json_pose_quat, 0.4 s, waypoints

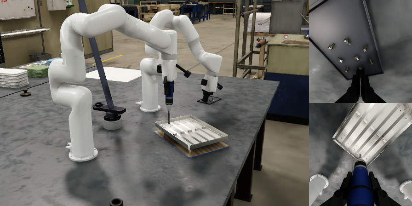R 303 60 987, 0 -1 -100, 9 -100 1, 38. L 331 584 791, -17 -17 -97, 79 -61 -4, 2. Camera 911 -1338 1432, -42 85 -32, 90 44 -1
{"right": {"position": [0.303, 0.060, 0.987], "rotation": [0.004, 0.999, 0.045, 0.002], "gripper": 0.038}, "left": {"position": [0.331, 0.584, 0.791], "rotation": [0.037, 0.889, 0.442, -0.116], "gripper": 0.002}}

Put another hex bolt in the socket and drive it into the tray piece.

{"right": {"position": [0.304, 0.057, 0.986], "rotation": [0.003, 0.999, 0.045, 0.001], "gripper": 0.001}, "left": {"position": [0.334, 0.570, 0.816], "rotation": [0.022, 0.915, 0.390, -0.097], "gripper": 0.000}}
